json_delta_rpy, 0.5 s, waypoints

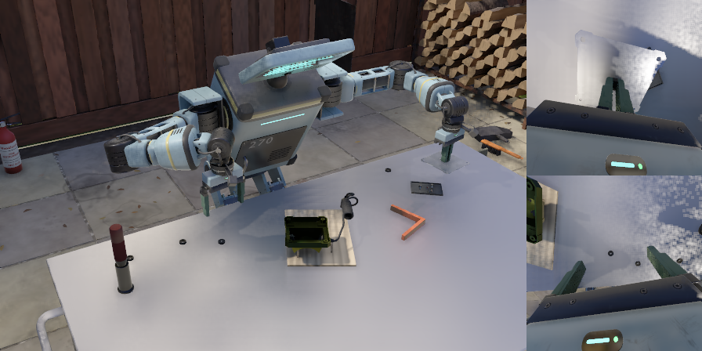R 398 -330 202, -1 0 -100, 13 -99 0, 110. L 384 580 108, 0 1 -100, 14 -99 -1, 7. Base. Camera 1717 -903 1170, -75 40 -52, 48 88 0

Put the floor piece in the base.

{"right": {"position": {"x": 0.0, "y": -0.2, "z": -0.1}}, "left": {"position": {"x": 30.1, "y": -193.7, "z": 59.7}, "rotation": {"roll": -0.2, "pitch": 0.1, "yaw": 15.4}, "grip": 0.00}, "base": {"forward": -0.2, "left": 0.2, "turn_left": 0.0}}
